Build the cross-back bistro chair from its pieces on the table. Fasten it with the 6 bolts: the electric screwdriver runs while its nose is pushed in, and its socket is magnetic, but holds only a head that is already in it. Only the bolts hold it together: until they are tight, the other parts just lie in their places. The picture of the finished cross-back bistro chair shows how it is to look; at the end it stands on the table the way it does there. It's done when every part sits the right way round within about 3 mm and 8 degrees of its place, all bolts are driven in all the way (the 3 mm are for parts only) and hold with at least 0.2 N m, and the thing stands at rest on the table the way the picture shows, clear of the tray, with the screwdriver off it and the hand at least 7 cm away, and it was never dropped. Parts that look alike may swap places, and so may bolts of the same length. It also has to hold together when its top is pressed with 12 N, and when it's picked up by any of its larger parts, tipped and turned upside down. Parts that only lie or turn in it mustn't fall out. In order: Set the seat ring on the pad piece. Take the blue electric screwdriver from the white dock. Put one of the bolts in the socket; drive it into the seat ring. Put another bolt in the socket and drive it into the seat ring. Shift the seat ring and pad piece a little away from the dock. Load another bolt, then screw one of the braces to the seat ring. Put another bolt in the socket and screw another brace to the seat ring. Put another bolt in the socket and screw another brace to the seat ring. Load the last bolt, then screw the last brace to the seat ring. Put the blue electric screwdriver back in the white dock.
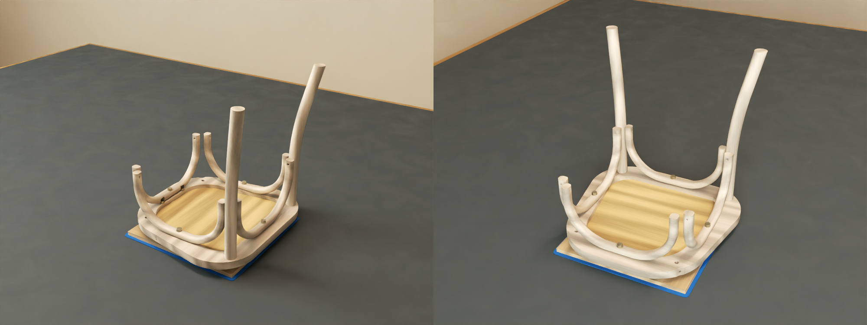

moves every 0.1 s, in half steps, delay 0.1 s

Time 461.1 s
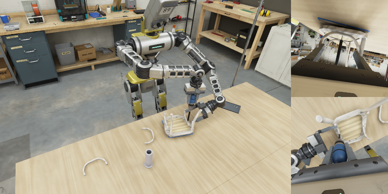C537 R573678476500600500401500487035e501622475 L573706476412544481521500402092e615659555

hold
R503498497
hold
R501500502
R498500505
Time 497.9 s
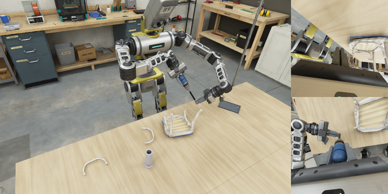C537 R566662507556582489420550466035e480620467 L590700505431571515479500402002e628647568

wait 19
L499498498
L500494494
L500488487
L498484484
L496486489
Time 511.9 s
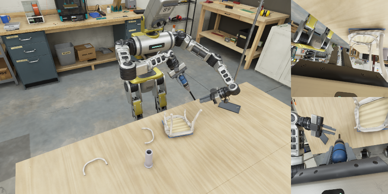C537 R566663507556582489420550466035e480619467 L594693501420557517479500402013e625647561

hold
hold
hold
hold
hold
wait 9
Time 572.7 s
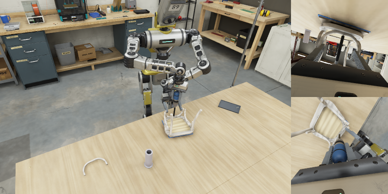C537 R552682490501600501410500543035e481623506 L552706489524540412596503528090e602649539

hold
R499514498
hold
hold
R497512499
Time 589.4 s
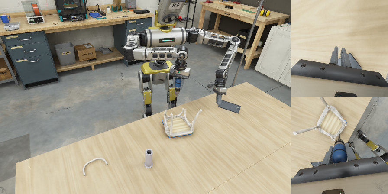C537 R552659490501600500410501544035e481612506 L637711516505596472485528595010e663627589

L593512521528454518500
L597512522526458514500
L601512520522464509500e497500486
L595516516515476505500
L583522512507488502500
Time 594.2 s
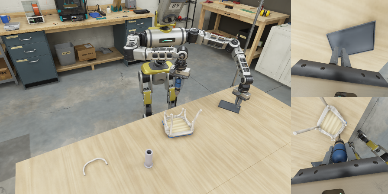C537 R552659490501600500410501544035e481612506 L673720523498600498450500586010e662630586

L502522499500536500500
L502520499500522500500
L502518499
L502510499
L501504497
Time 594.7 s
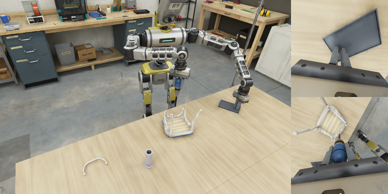C537 R552659490501600500410501544035e481612506 L673725523497600499468500595010e660633584

L502502499
L500502500500500500497
hold
hold
L500502500500498500497
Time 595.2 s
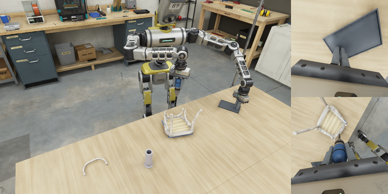C537 R552659490501600500410501544035e481612506 L673725522497600499468500595004e660633583

hold
hold
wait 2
L500502500498500501509
hold
L501502502
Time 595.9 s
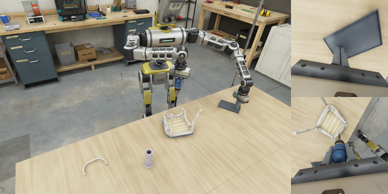C537 R552659490501600500410501544035e481612506 L673725522497600498467501594002e660633583

hold
hold
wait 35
R502490499 L501492502
R504478499501500497500 L499478503
R523478504502504482500 L482466496501490504500e505478502
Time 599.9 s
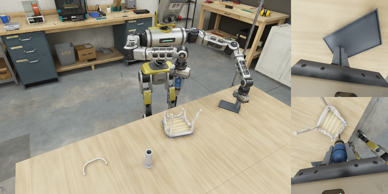C537 R552658490501600500410501544035e482612506 L673724523497600498467501594002e660633584

R547492513504510464500 L457464486503472508500
R562508518505514451500 L440468482505454513500
R563520520508516446500 L438476482504444516500
R561528520508514446500e459558504 L445482484506440517500
R561534520509514450500 L450486484509438518500
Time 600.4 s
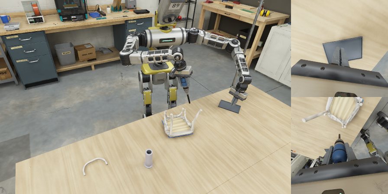C537 R565659494538592504421531554034e476619506 L661716519488599498436493577002e661629584

R548532514508510463500 L451488484511438517500
R529526509504504482500 L453488487513440517500e497494491
R514514503 L455488489513440519500
L459490487515440518500
L462492488517440517500
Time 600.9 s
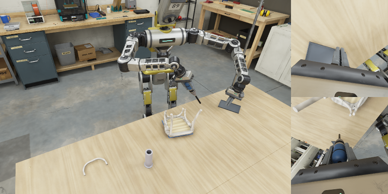C537 R574665496557582505432544559035e472630508 L648712515472596498408474529002e660629582

L462490488520442518500
L460490489521442518500
L460492489523442517500e495498487
L458492490524444519500
R498498501501500497500 L460488489526444518500
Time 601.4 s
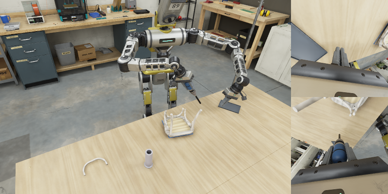C537 R574666496557582505432544559035e472630508 L637710512458591497413459471002e659630579

L460488489528446518500
L459488487530448519500
L459488487530448519500
L457488488532448518500e493496488
R500498500 L453488489534448517500
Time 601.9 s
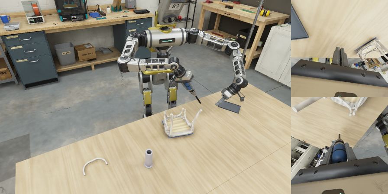C537 R574666496558581505433544559035e472630508 L627707508444583496448461424002e658631576

L453488487537450519500
L449488489537452519500
L445486488538452518500
L438484487536458517500
L432482482531466514500e487496475
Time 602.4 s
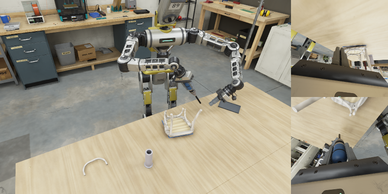C537 R574666496558581505433544559035e472630508 L613703505433574495494487401002e656631572

L440486482521478510500
L458490485
L478494493
L492496496500500500500
R500498500
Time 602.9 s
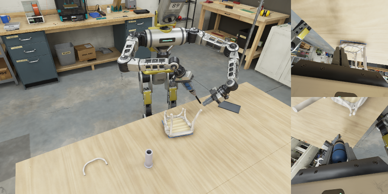C537 R574666496558581505433544559035e472630508 L601701501429570495507500400002e653630568

hold
hold
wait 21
L497500497
L493500492
L488498490
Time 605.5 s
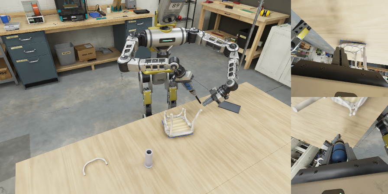C537 R574666496558581505433544559035e472630508 L601701500429570495507500400002e653630567

L488498490
L490496491
L494492496
L497494499
hold
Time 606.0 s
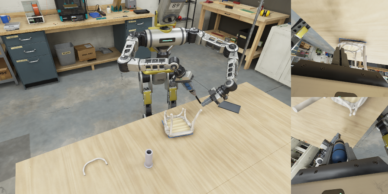C537 R574666496558581505433544559035e472630508 L598699498429570495507500400002e651631565

L500500500
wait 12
L496498501
L494496500
hold
R500498500498498501500 L496498501501500502500
R500498500494492500500 L496498501500500506500
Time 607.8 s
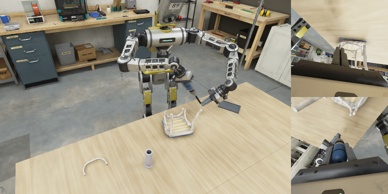C537 R574666496558581505433544559035e472630508 L598699498429570495507500400002e651630565

R500498500484478497500 L497496499498500511500
R500498500469456497500 L497496497499500513500
R502500499456440497500 L495496498499500515500e500528506
R502500499452434498500e506496498 L494496500498500518500
R502498499459440498500 L494496500500500517500e499528509
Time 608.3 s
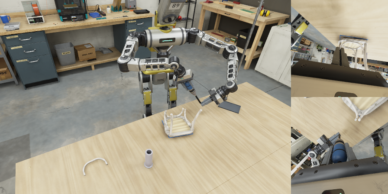C537 R574665496558582505420555526035e472630508 L597699498423563495507500400002e651634566

R500496500471460498500 L496494500
R499502503494488500500
R501500502520528501500 Le500510504
R501502502543560501500
R501502502556580503500
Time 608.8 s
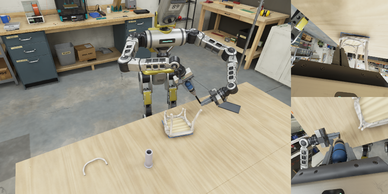C537 R574665496557582505418557501035e473630507 L596698498419558495507500400002e651639567

R501502502563590503500e496498501
R501502502565594504500 Le498510505
R499502503565592502500 L498498501499500503500
R499504503560584501500
R501500502548568502500
